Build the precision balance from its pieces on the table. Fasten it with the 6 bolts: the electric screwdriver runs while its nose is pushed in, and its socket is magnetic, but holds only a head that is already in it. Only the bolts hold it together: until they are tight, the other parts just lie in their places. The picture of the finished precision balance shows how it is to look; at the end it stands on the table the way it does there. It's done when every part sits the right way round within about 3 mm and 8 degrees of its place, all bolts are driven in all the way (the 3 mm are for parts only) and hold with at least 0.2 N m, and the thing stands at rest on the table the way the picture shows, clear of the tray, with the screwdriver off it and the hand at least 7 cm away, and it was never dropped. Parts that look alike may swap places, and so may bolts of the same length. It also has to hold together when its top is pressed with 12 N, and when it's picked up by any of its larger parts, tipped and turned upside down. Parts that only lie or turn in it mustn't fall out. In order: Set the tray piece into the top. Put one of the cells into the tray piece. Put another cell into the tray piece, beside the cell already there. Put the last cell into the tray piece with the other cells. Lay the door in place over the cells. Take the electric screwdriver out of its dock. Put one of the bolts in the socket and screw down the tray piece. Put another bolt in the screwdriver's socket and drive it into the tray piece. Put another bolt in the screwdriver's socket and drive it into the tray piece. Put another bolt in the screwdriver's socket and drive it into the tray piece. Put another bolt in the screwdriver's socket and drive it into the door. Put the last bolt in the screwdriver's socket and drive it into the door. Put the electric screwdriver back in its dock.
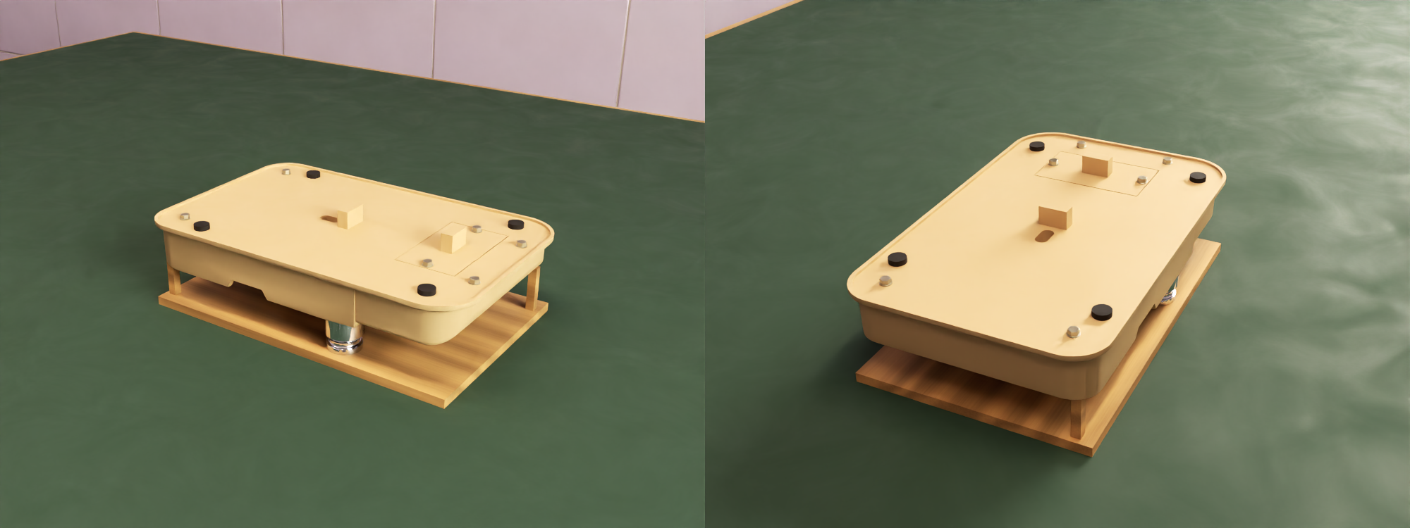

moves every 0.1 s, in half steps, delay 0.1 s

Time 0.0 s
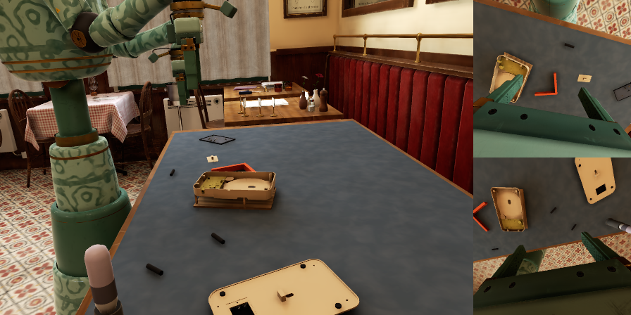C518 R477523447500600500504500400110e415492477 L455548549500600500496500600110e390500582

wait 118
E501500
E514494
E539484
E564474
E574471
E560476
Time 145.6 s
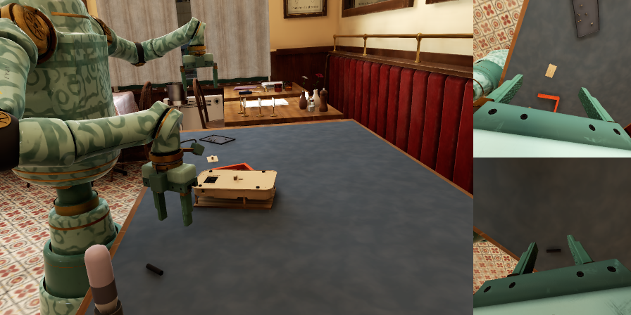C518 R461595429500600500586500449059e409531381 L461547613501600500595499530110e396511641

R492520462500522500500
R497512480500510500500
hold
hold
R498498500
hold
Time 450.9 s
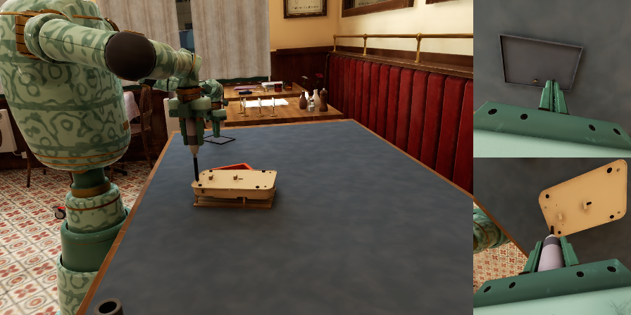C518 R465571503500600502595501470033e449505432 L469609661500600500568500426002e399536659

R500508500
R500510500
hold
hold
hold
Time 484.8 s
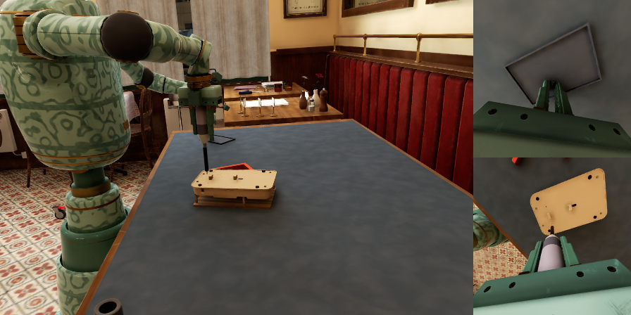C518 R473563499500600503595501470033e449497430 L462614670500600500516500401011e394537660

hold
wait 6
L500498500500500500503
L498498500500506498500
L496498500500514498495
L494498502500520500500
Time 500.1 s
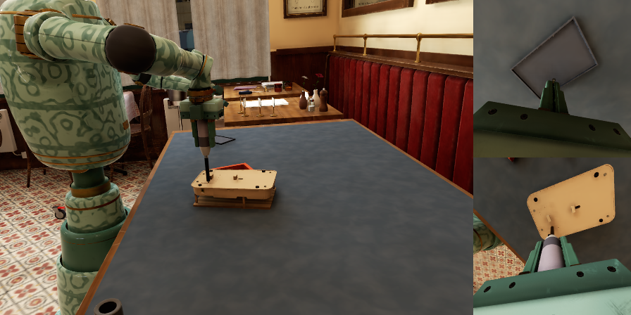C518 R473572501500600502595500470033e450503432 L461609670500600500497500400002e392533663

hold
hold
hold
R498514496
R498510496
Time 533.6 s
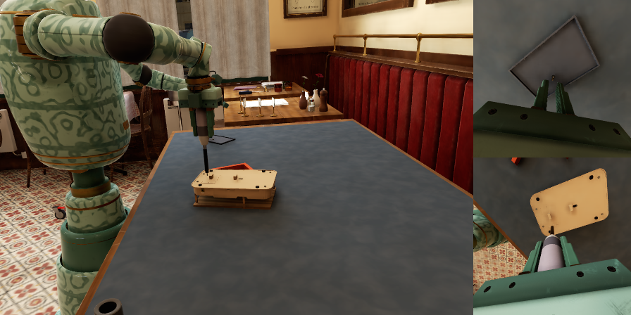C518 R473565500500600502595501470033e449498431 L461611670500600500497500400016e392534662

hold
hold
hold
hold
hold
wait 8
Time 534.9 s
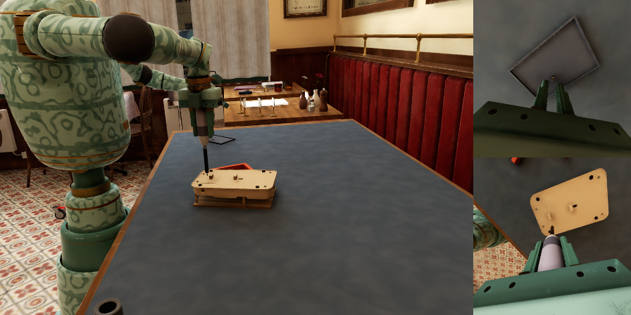C518 R473565500500600502595501470033e449498431 L461611670500600500497500400016e392534662

hold
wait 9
R502494500 L498494494500498500500
R510484500 L499480478500490500500
R518476493 L502466460500482500500
R523476475 L505458446500478500500
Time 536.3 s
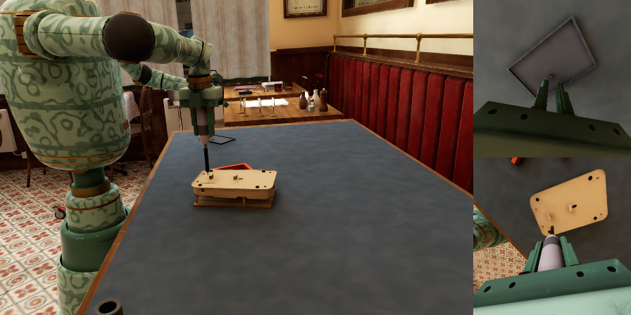C518 R474563500500600502595501470033e450497431 L461609668500600500500500400016e391533663

R524478451 L503454430500474500504
R527482427 L502454414500470500500
R526486409 L503458402500468500500
R523494395 L507464394498468500500
R519500395 L511470394498470500500
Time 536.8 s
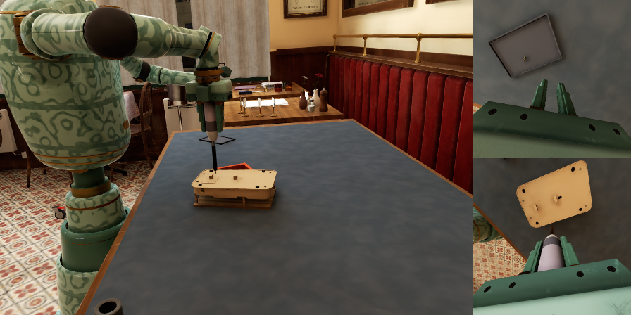C518 R481558485500600503595501470033e443495423 L462597648501600501526501403020e392530664

R514500409 L511472396500474502500e539528472
R512500424 L511474396500476502500
R509502438 L509480394498476500500
R504502456 L507484394498476500500
R501498478 L511482396500478500500
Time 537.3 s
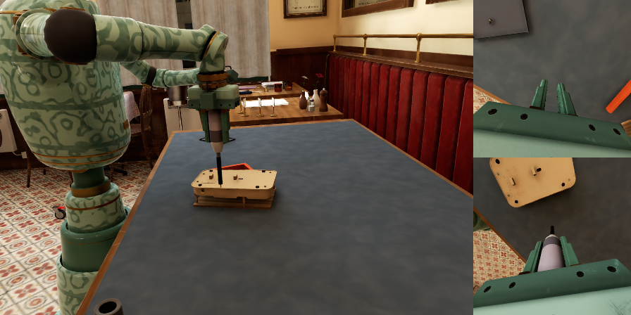C518 R485559462500600503595501470033e431496413 L465590619501600500549500413020e403537657

L513482394500478500504
L509486394498478500500e559522443
L505486392498478500500
L505484390500478500500
L507482386500478500500
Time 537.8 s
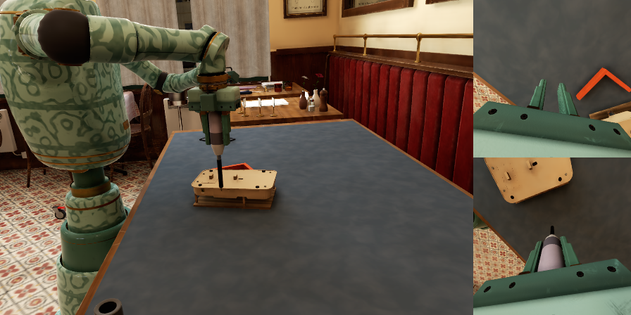C518 R485559459500600502595501470033e430496412 L467586590501600500566500425024e419542643

L509484386498478500500e562504419
L507486386498476500500
L503492392500476500500
L503494392500476500500e538500410
L507496392498476500500
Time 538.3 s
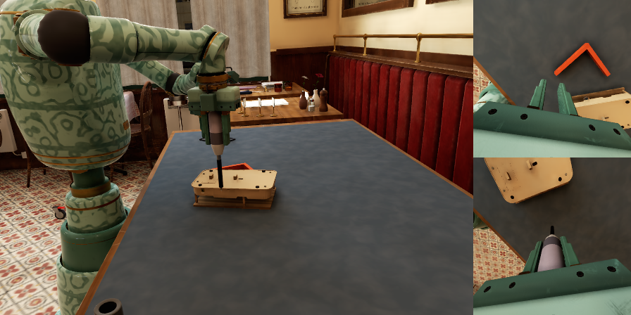C518 R485559459500600502595501470033e430496412 L469583560500600501580500441024e435542621

L513498390498474500500
L515502387498472500500
L513506388498472498500e507494392
L509510394498472498500
L505516404498474498500
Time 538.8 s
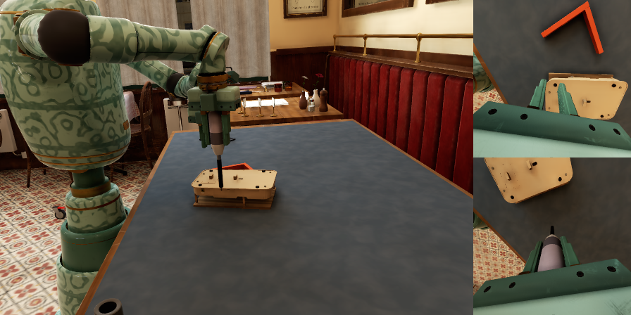C518 R486559459500600502595501470033e430496412 L473583529500600501593501462024e442540593

L504520420498480498500
L505520438498486498500
L504520456498492498500
L501518472498496498500
L501512488
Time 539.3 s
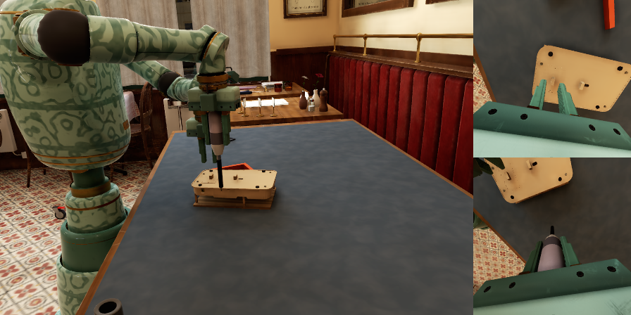C518 R485559459500600502595501470033e430496412 L474588509500600501598500478024e440536572

hold
hold
hold
hold
hold
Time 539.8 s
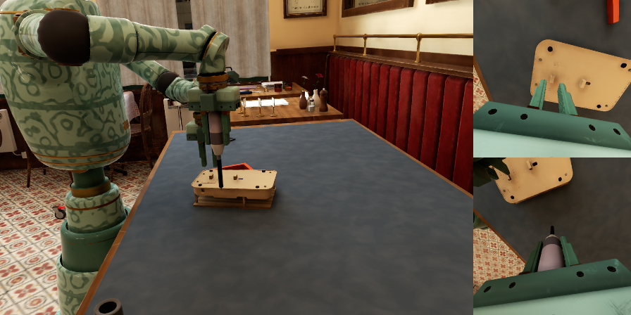C518 R485559459500600503595501470033e430496412 L474590508501600501598500479024e439536571

hold
hold
hold
hold
hold
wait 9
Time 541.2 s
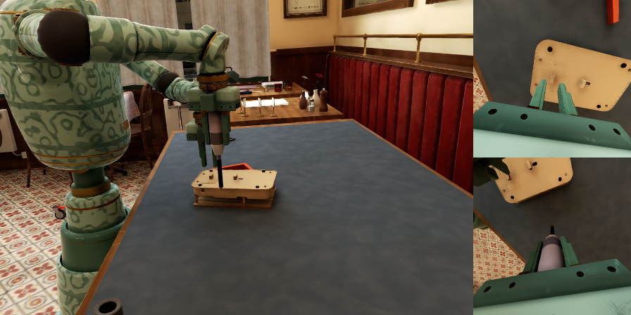C518 R485559459500600503595501470033e430496412 L474590508501600501598500479024e439536571

hold
hold
hold
hold
hold
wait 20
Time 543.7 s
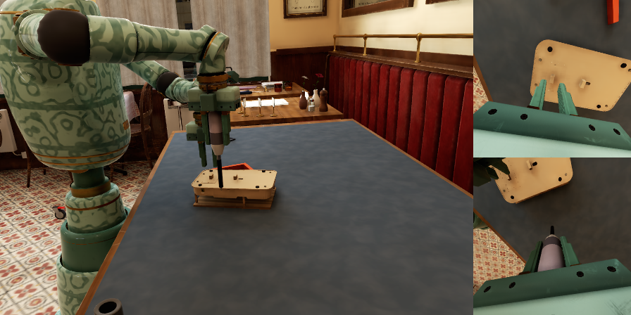C518 R485559459500600503595501470033e430496412 L474590508501600501598500479024e439536571

hold
hold
hold
hold
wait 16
L498504502
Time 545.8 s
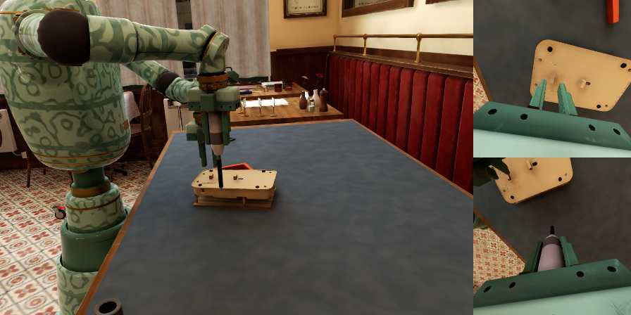C518 R485559459500600503595501470033e430496412 L474590508501600501598500479024e439536571

L498514502
L498524502498498500500
L500530502
L500530502
L498524502
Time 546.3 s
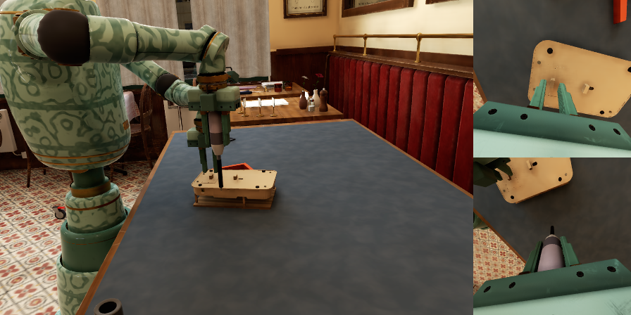C518 R485559459500600503595501470033e430496412 L474595508501600500598499480024e438538571

L498516500
L500512500
L500506500
hold
hold
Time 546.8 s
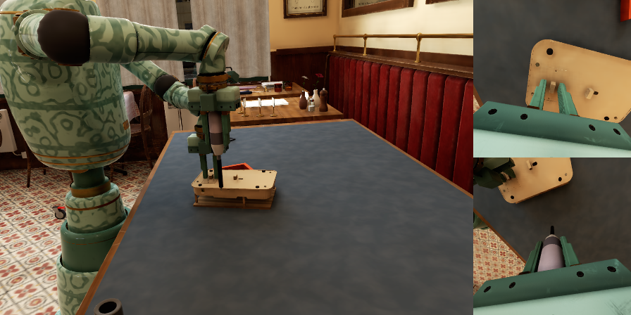C518 R485559459500600503595501470033e430496412 L474599508500600500598499480024e437539570

L498500502500500500476
hold
hold
L500498500
hold
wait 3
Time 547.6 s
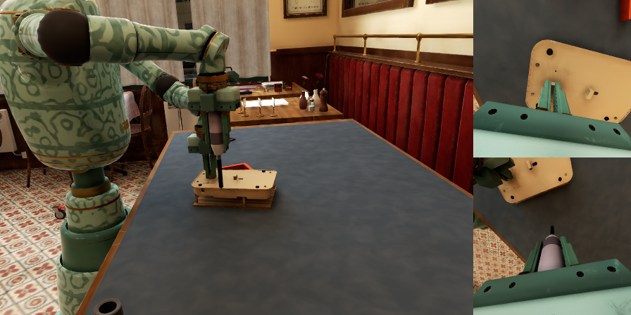C518 R485559459500600503595501470033e430496412 L474599508500600500598500480007e437539570

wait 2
L498500500
L498500498
L496502496
L498502494
L498502496
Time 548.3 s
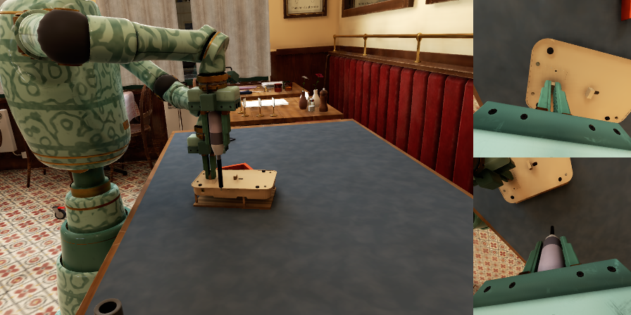C518 R485559459500600502595501470033e430496412 L474600508500600500598500480007e437539570

R500498500
L496500498
L496500500
L496500502
L498500502
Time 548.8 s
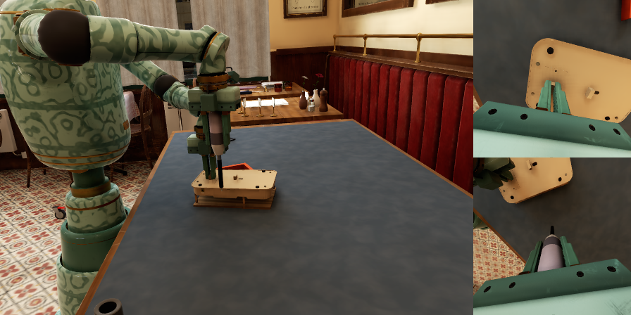C518 R486559459500600503595501470033e430496412 L474600508501600500598499480007e437539570

L500500502
L500502502
hold
L502502500
L502500498
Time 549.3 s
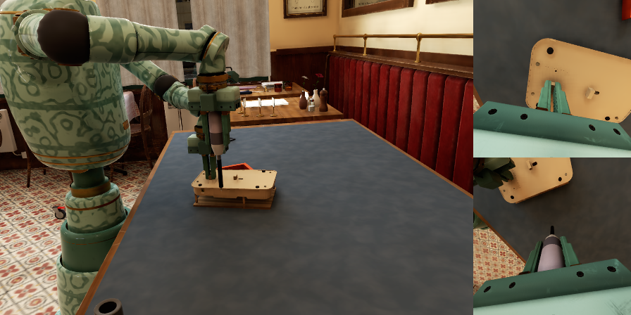C518 R485559459500600503595501470033e430496412 L474600508500600499598500480007e437539570

hold
L500502498500500500500
L498500498
L496500498
L496500500
hold
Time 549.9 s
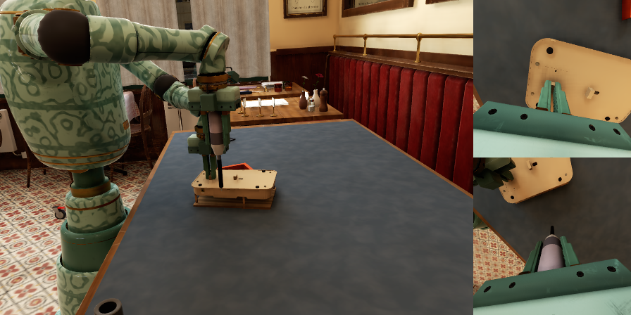C518 R486559459500600502595501470033e430496412 L474600508500600500598500480007e437538570

hold
L498500500
hold
hold
hold
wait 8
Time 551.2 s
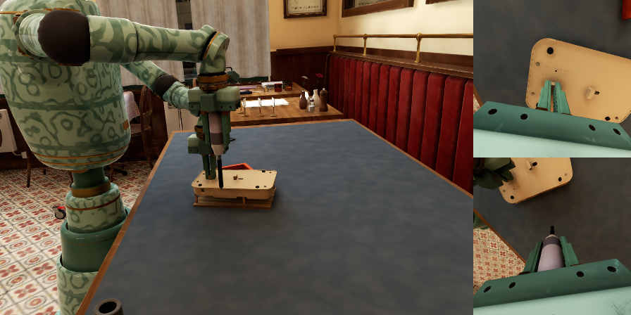C518 R486559459500600503595501470033e430496412 L474600508500600499598500480007e437539570

hold
hold
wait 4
L500500498
L500500500
L500502502
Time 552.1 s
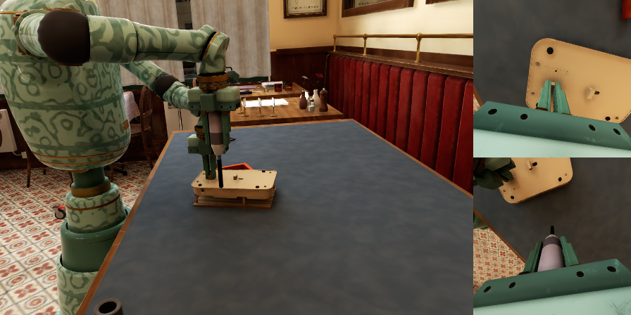C518 R485559459500600502595501470033e430496412 L474600508500600500598500479007e437538570

hold
L500500502
hold
L502500498
hold
L498502496
L498500496
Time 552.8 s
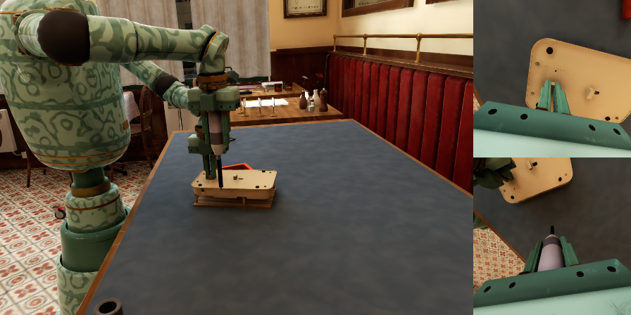C518 R485559459500600502595500470033e430496412 L474600508500600500598500479007e437538569

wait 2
L496500500
hold
L496500500
hold
L500500500
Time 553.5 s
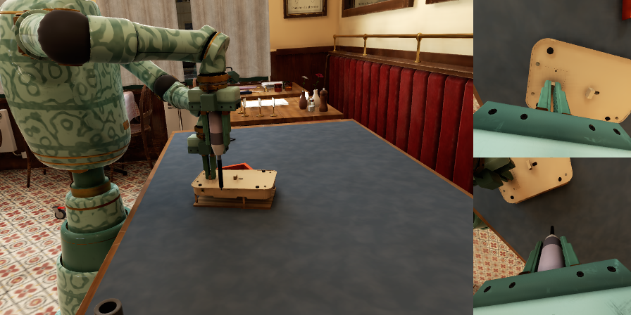C518 R486559459500600503595501470033e430496412 L474600508500600500598500480007e437539570

hold
L502500498
hold
L500500498
L498500500
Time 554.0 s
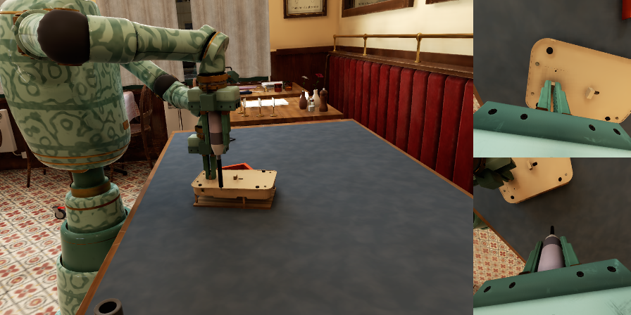C518 R485559459500600502595500470033e430496412 L474600508500600500598500479007e437538569

hold
hold
hold
hold
hold
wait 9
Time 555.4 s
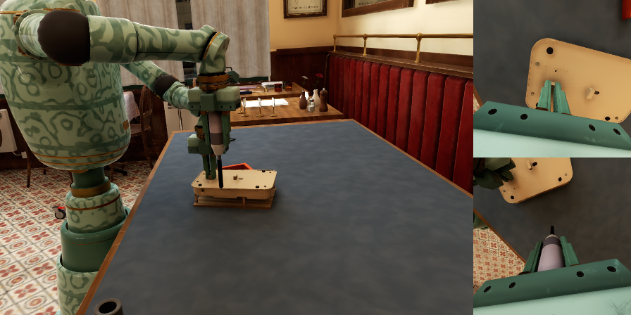C518 R486559459500600503595501470033e430496412 L474600508500600499598500480007e437539570

hold
hold
hold
hold
hold
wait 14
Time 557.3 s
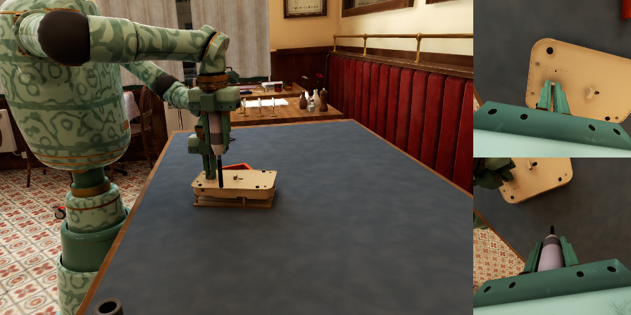C518 R486559459500600503595501470033e430496412 L474600508500600499598500480007e437539570

hold
hold
hold
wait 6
L500500498
hold
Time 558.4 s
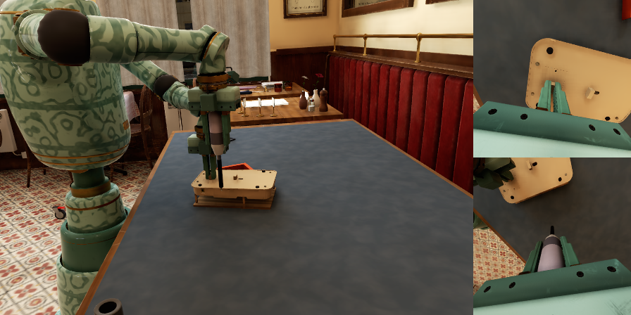C518 R486559459500600503595501470033e430496412 L474600508500600499598500480007e437539570

L498500498
L498500498500500500515
hold
hold
hold
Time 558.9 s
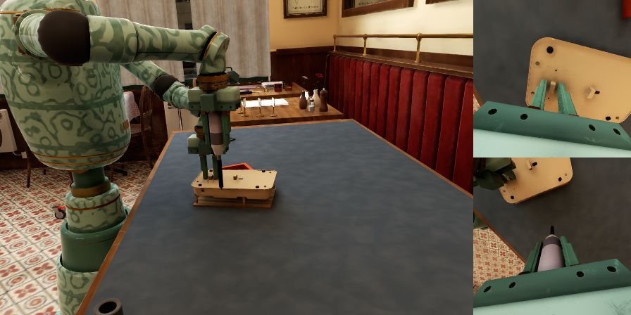C518 R486559459500600503595501470033e430496412 L474600507500600500598500479022e437538569

L500496502
L500490502
L500484502
L498476502
L498470502
